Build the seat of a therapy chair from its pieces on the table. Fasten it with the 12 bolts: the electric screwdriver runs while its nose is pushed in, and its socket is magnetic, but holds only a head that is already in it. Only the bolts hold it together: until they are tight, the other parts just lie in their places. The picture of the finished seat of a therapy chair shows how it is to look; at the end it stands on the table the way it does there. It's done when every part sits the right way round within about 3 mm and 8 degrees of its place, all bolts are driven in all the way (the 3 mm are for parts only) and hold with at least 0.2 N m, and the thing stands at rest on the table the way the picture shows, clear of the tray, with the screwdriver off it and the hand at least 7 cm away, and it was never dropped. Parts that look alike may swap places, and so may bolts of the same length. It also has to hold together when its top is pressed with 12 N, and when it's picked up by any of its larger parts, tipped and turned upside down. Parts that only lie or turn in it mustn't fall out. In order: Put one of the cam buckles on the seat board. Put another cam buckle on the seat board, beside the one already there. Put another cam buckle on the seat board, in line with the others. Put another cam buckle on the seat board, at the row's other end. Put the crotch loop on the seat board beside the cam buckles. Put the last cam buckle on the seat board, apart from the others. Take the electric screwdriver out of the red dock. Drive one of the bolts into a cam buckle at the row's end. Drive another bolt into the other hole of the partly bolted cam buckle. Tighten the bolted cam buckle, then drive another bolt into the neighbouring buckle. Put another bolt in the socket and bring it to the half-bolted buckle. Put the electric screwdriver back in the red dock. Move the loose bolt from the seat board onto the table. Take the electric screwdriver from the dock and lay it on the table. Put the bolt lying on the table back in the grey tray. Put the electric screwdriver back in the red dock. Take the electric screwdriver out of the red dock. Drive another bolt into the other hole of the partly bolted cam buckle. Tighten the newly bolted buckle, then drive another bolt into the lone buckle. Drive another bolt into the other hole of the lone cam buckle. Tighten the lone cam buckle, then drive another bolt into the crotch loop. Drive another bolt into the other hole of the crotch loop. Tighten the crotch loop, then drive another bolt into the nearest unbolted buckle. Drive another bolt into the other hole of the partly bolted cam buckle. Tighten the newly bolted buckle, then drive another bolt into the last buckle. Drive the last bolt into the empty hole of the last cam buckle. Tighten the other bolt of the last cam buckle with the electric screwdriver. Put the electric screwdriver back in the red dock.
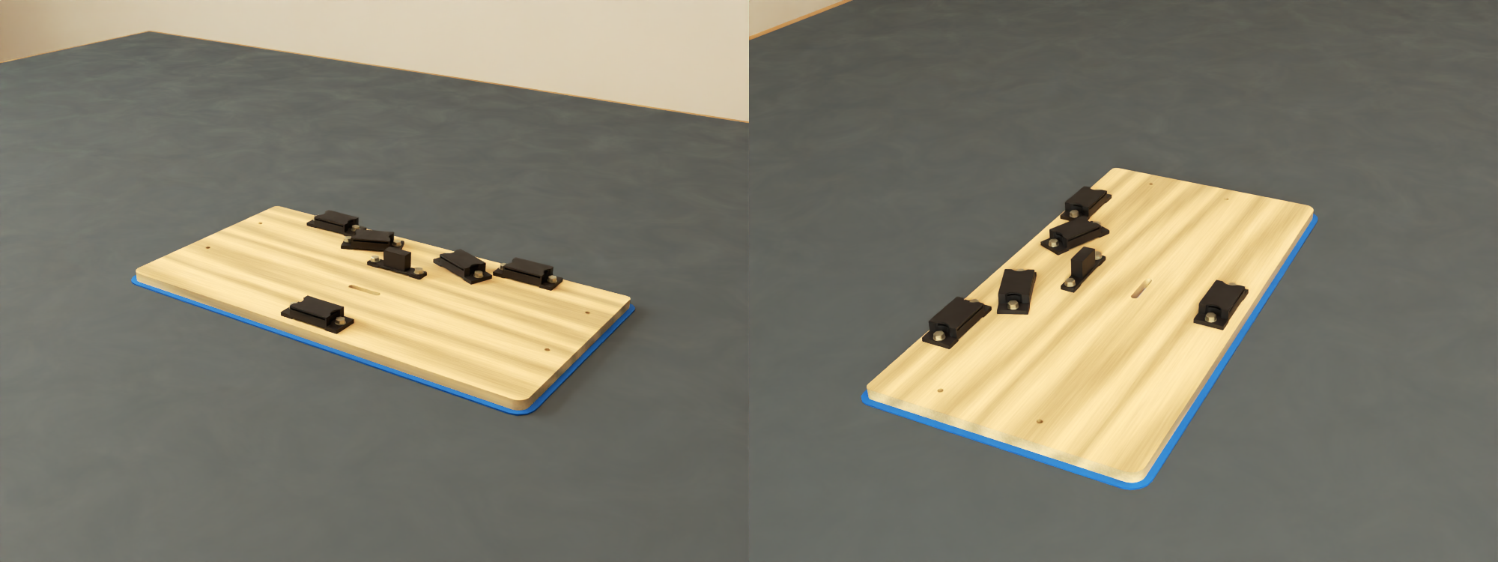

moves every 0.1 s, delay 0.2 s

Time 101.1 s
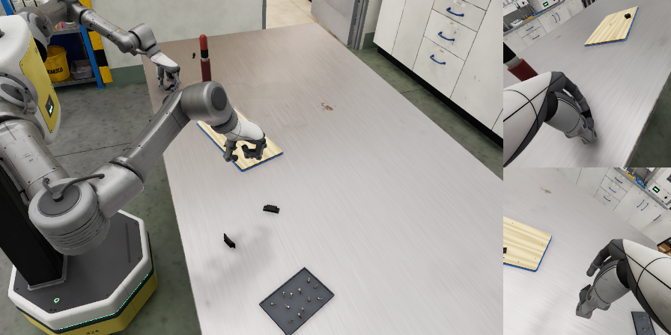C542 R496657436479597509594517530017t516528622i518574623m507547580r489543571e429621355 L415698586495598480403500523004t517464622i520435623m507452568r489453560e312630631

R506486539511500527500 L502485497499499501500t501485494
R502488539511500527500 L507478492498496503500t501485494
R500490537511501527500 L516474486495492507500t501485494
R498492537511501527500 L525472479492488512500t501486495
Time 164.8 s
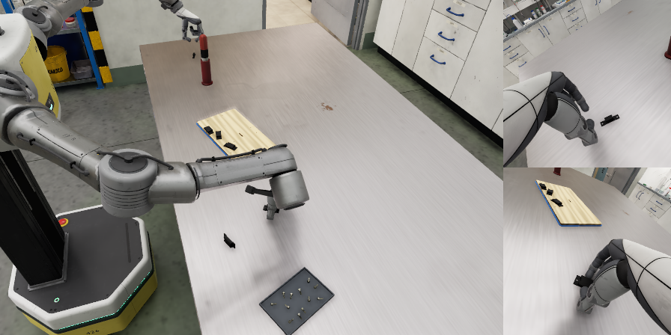C542 R515698423479598506526500597006t517534623i518567624m507547580r489544571e443622372 L431684673499598480400499501007t517466622i518432624m507453580r489456572e342614631

R498502498t500505498i501495497m500500497r500500498
Rt501509496i502491495r500500497
Rt500509497m500500496r500500497
Rt500509498m500500497r500500497
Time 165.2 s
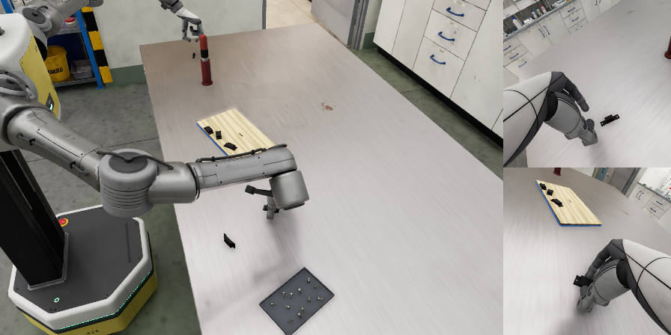C542 R515698423479598505526500597005t517536622i519566623m507547578r489544570e442622372 L431684673499598480400499501007t517466622i518432624m507453580r489456572e342614631

Rt501509498i501492497m500500497r500500497
Rt501508498m500500497r500500497
Rt501508498m500500497r500500497
Rt500508498m500500497r500501497
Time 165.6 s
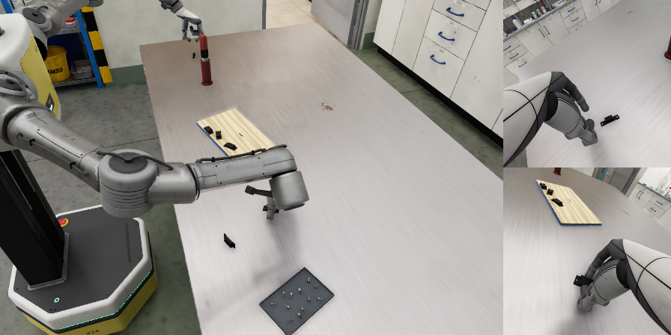C542 R514698423479598505526500597004t517536622i519566623m507547574r489544566e442622372 L431684673499598480400499501007t517466622i518432624m507453580r489456572e342614631

Rt500508498m500500497r500501497
Rt500508498m500500497r500501497
Rt500508498m500501497
Rt500508498r500501498
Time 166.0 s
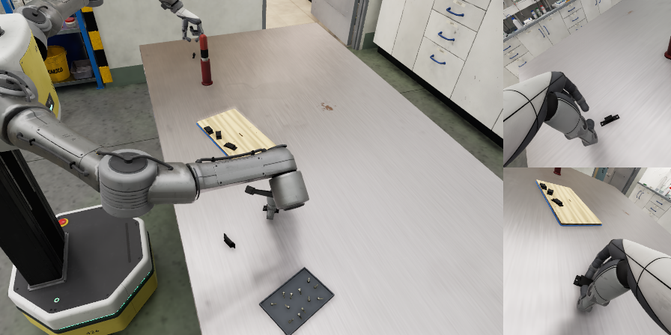C542 R514698423479598505526500597004t517536622i519566623m507547570r489545562e442622372 L431684673499598480400499501007t517466622i518432624m507453580r489456572e342614631

Rt500508498m500501498
Rt500508498m500501499r499502499
Rt500508498
Rt500508498
Rt500508498
Rt500508498
Rt500508498
Rt500508498
Rt500508498
R499498499t500508498
R499494500t500508498
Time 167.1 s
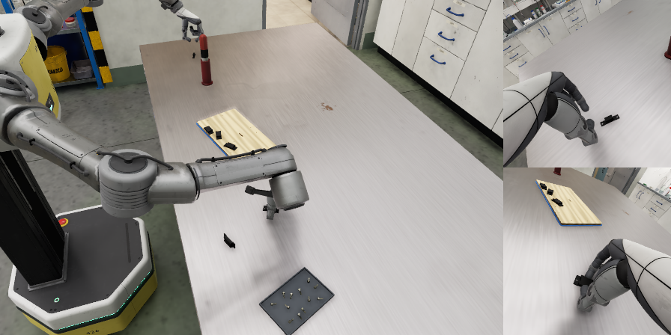C542 R514698423479598505526500597005t517536622i519566623m507549568r488547560e442622372 L431684673499598480400499501007t517466622i518432624m507453580r489456572e342614631

R497487503500496500500t500508497
R495480508500490500500t500509497e507491509
R492479514500483500500t500509497 Le504502499
R489480520500476500500t500508498
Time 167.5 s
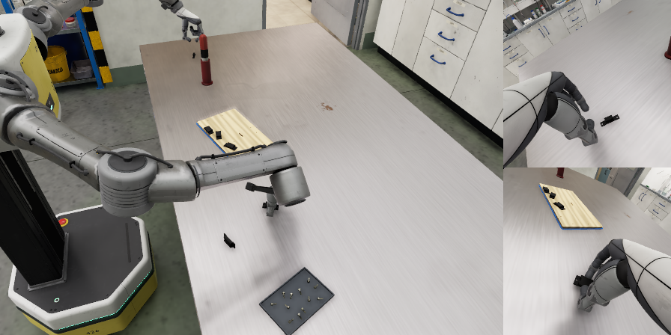C542 R514694424479598504519500598005t517536622i519566623m507549568r488547560e443619373 L431684673499598480400499501007t517466622i518432624m507453580r489456572e341615632

R488481523500472500500t500508498
R487484523500470500500t500508497
R487485523500470501500t500508497
R488486524500470501500t500509497
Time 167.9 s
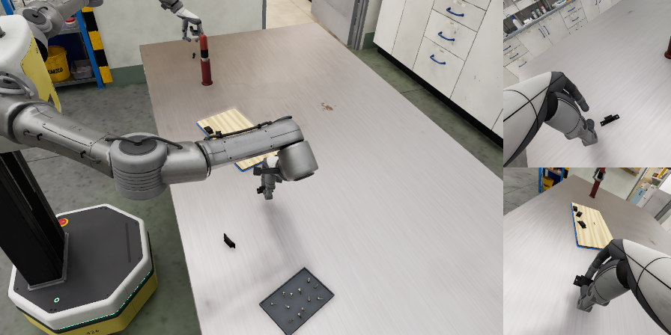C542 R509686433480598496480500598005t517536622i519566623m507549568r488547560e448618382 L431684673499598480400499501007t517466622i518432624m507453580r489456572e342614631

R488488525499470501500t500508498
R487490525499470500500t500508498e514498540
R486493526500470500500t500508497 Le504503499
R486495526500470500500t500508497e510501539
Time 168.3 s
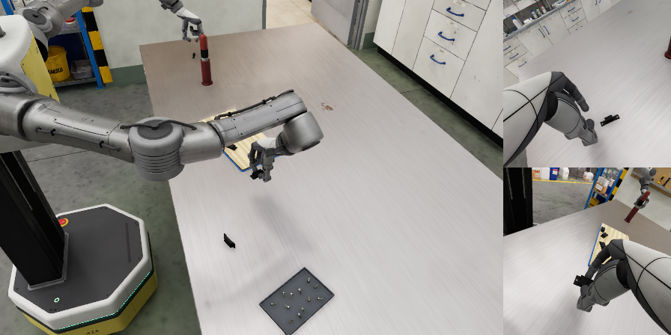C542 R505681444484598487439500579005t517536622i519566623m507549568r488547560e454617396 L431684673499598480400499501007t517466622i518432624m507453580r489456572e342614631

R488498526499470501500t500508497 Le503505499
R491497527499470500500t500508498e508500545
R490503526499471500500t500508498e506501543
R490501526500471500500t500508498e504491543
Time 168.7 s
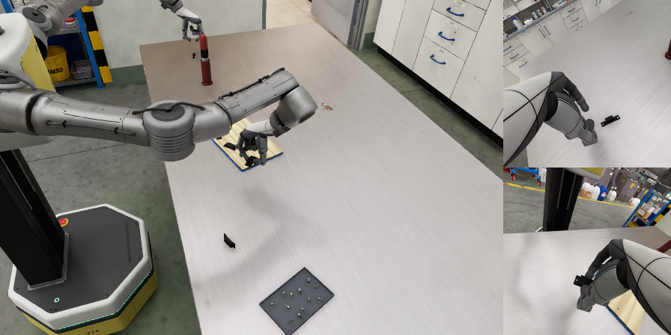C542 R500680455491598481411500545005t517536621i519566623m507549568r488547560e457618411 L431684673499598480400499501007t517466622i518432624m507453580r489456572e342614631

R487505524500470500500t500508497e503486541 Le504506499
R486506523500470500500t500508497e502485537
R484508523499471500500t500508497e500488533 Le504506500
R484507521500471500500t500508498e499492528
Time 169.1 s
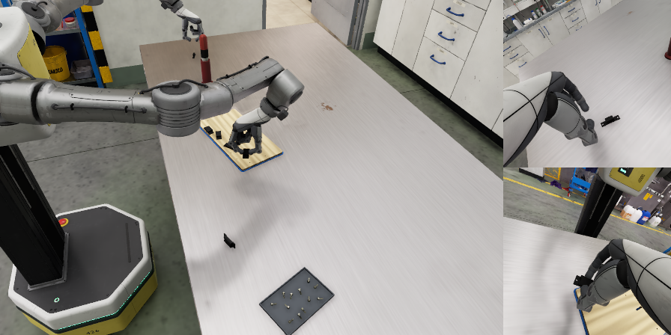C542 R496682467500598479400500501005t517536622i519566623m507549568r488547560e459612426 L431684673499598480400499501007t517466622i518432624m507453580r489456572e341615631

R483509520500471500500t500508498e498491526 L500496498e506500499
R481512518500473500500t500508498e498495524
R485509515500478500500t500508497 Le506500499
R489509510500485500500t500508497
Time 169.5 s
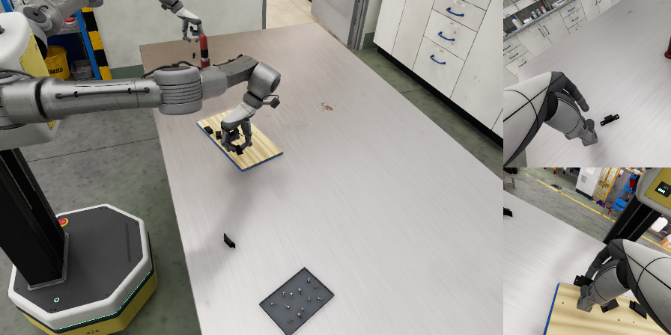C542 R489687477509598481409501459005t517536622i519566623m507549568r488547560e458607435 L431683673499598480400500501007t517466622i518432624m507453580r489456572e341615632

R495503506501492500500t500508497
Rt500508498
Rt500508498
Rt500508498
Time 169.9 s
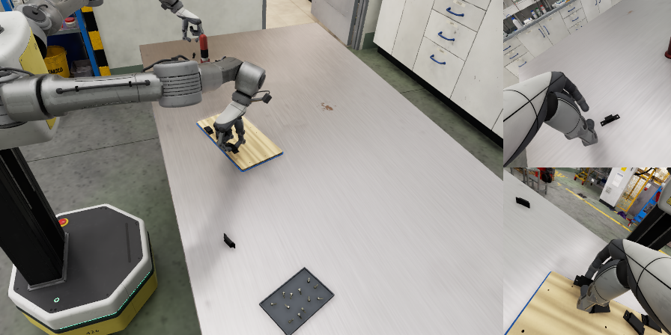C542 R486690480512598483416500446005t517536621i519566623m507549568r488547560e458607438 L431684673499598480400499501007t517466622i518432624m507453580r489456572e341614632

Rt500508497
Rt500509497
Rt500508497
Rt500508497
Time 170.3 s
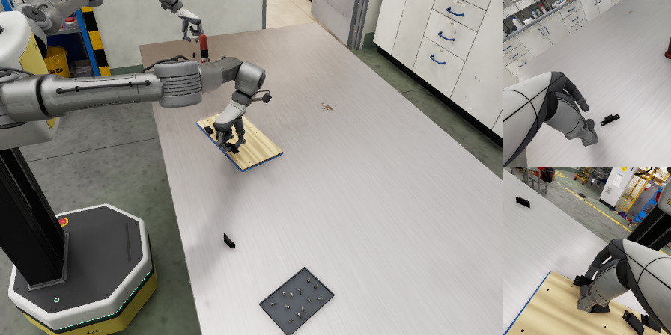C542 R486689480512598483416500446005t517536622i519566623m507549568r488547560e458607438 L431684673499598480400499501007t517466622i518432624m507453580r489456572e341614632

Rt500508497
Rt500508498
Rt500508498
Rt500508498
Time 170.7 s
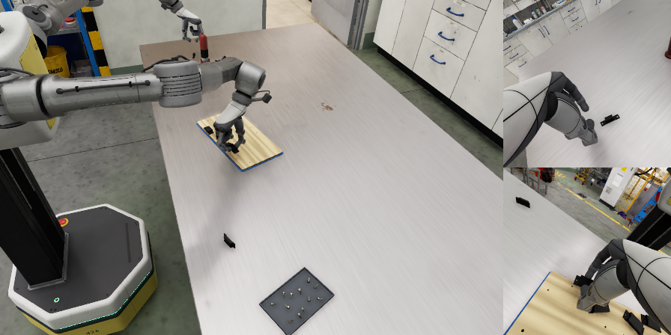C542 R486689480512598483416500446005t517536621i519566623m507549568r488547560e458607438 L431684673499598480400499501007t517466622i518432624m507453580r489456572e341614632

Rt500508497
Rt500508497
Rt500508497
Rt500508498
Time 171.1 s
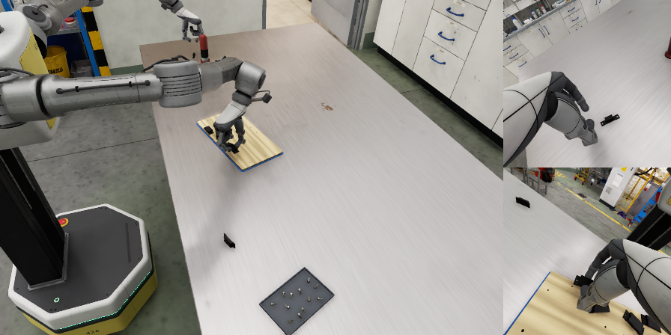C542 R486689480512598483416500446005t517536621i519566623m507549568r488547560e458607438 L431684673499598480400499501007t517466622i518432624m507453580r489456572e341614632

Rt500508498
Rt500508498
Rt500508497
Rt500508497
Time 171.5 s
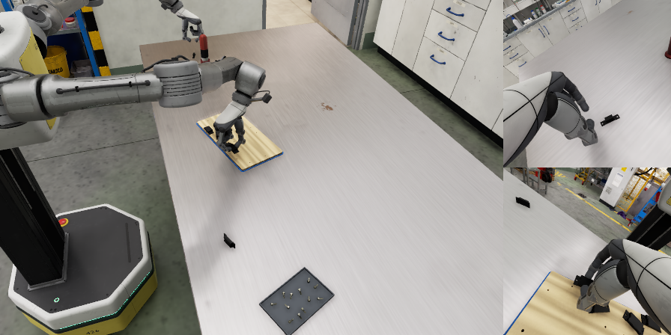C542 R486689480512598483416500446005t517536622i519566623m507549568r488547560e458607438 L431684673499598480400499501007t517466622i518432624m507453580r489456572e341614632

Rt500508497
Rt500508498
Rt500508498
Rt500508498
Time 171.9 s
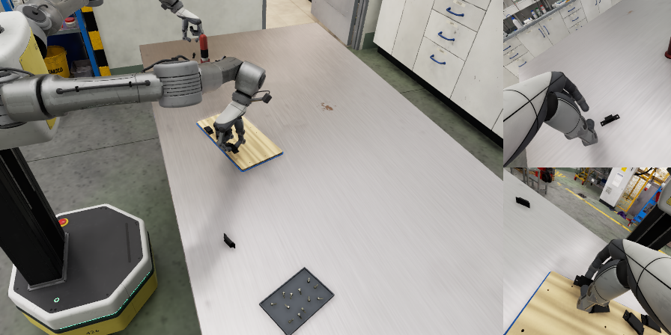C542 R486689480512598483416500446005t517536621i519566623m507549568r488547560e458607438 L431684673499598480400499501007t517466622i518432624m507453580r489456572e341614632

Rt500508497
Rt500508497
Rt500508497
Rt500508497
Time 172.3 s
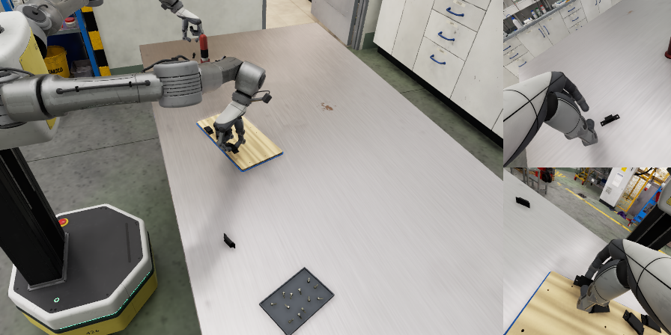C542 R486689480512598483416500446005t517536621i519566623m507549568r488547560e458607438 L431684673499598480400499501007t517466622i518432624m507453580r489456572e341614632

Rt500508498
Rt500508498
Rt500508498
Rt500508497
Rt500508497
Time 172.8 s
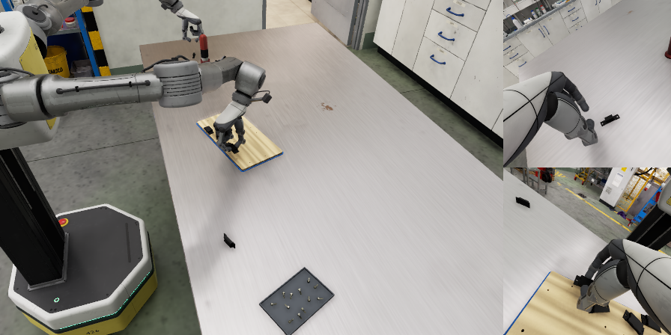C542 R486689480512598483416500446005t517536622i519566623m507549568r488547560e458607438 L431684673499598480400499501007t517466622i518432624m507453580r489456572e341614632

Rt500508497
Rt500508498
Rt500508498
Rt500508498
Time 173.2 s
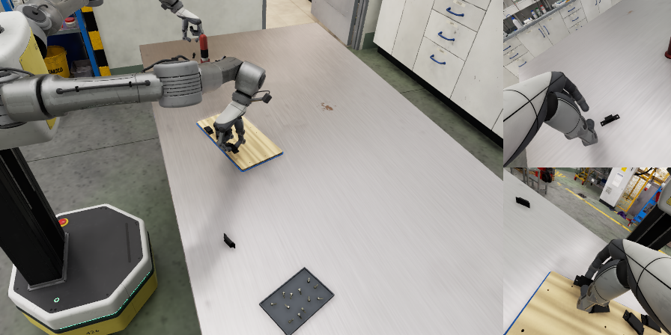C542 R486689480512598483416500446005t517536621i519566623m507549568r488547560e458607438 L431684673499598480400499501007t517466622i518432624m507453580r489456572e341614632

Rt500508497
Rt500508497
Rt500508497
R499502499t500508497
